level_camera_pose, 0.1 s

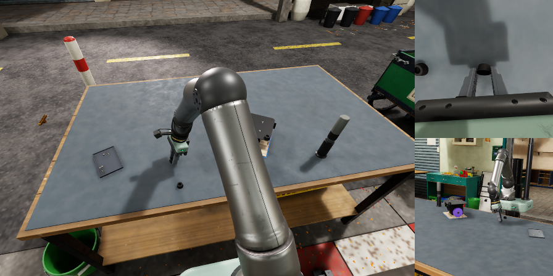R -146 668 527, -27 95 -13, -43 0 90, 24. Base. Camera 694, 0 71 70, 100 0 0
R463667382473595487457500590024 B500500500

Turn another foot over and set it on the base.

R464668382457588480457500590000
